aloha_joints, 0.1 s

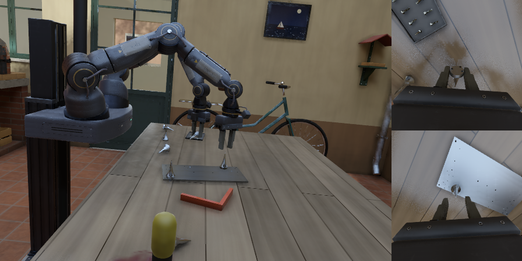R joints -32 74 -49 64 32 60 43, 600 -101 102, -2 -1 -100, -76 -65 2, 39. L joints 6 50 2 99 -40 35 -97, 479 214 57, 0 0 -100, 81 -59 0, 32. Torso joints 550. Base. Camera 498 -1214 415, -2 97 -23, 99 4 9
[0.108, 0.874, 0.041, 1.735, -0.692, 0.614, -1.701, 0.29, -0.561, 1.300, -0.861, 1.113, 0.557, 1.053, 0.748, 0.35, 0.550, 0.000, 0.000, 0.000]

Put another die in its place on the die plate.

[0.109, 0.828, 0.063, 1.743, -0.673, 0.658, -1.717, 0.20, -0.560, 1.300, -0.861, 1.112, 0.557, 1.054, 0.748, 0.35, 0.550, 0.000, 0.000, 0.000]
